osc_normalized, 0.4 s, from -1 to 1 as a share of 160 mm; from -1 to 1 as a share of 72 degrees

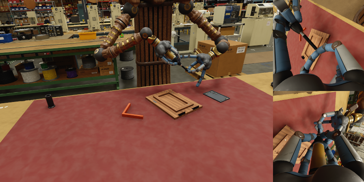R 512 0 242, 17 71 -68, 81 29 51, 24, tips 0 -22 178, 24 -3 178, 3 21 178, -20 3 178. L 533 88 155, 0 -84 -55, -99 8 -11, 0, tips 0 7 162, 132 0 169, 0 -8 162, -130 0 169. Base. Camera 1594 -454 589, -89 13 -44, 17 98 -5

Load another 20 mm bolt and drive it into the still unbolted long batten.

[0.000, 0.000, 0.000, 0.000, 0.000, 0.000, 0.90, 0.000, 0.000, 0.000, 0.000, 0.000, 0.000, 0.000, 0.000, 0.000, 0.000, 0.000, 0.000, -0.001, -0.014, 0.015, 0.001, 0.004, -0.007, 1.00, 0.000, 0.000, 0.000, 0.005, -0.001, -0.008, 0.000, 0.000, 0.000, 0.000, 0.000, 0.000, 0.000, 0.000, 0.000]
